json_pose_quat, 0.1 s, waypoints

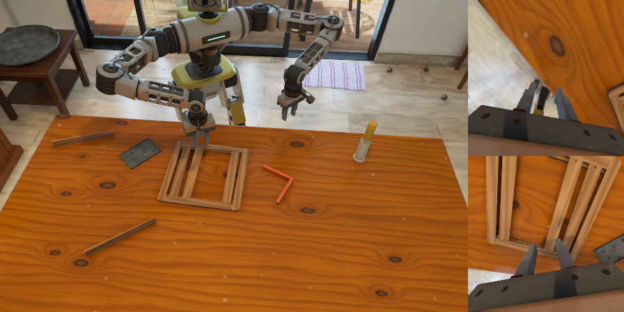R 389 -192 122, 0 0 -100, -10 -99 0, 36. L 380 204 101, 0 0 -100, 20 -98 0, 38. Base. Camera 1299 -472 1171, -58 27 -77, 42 91 0
{"right": {"position": [0.389, -0.192, 0.122], "rotation": [0.002, -0.999, 0.050, -0.002], "gripper": 0.036}, "left": {"position": [0.380, 0.204, 0.101], "rotation": [0.000, 0.995, 0.099, 0.001], "gripper": 0.038}, "base": [0.000, 0.000, 0.000]}

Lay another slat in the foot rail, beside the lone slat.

{"right": {"position": [0.386, -0.198, 0.122], "rotation": [0.000, -0.999, 0.053, -0.002]}, "left": {"position": [0.383, 0.197, 0.101], "rotation": [0.003, 0.995, 0.097, 0.001]}}
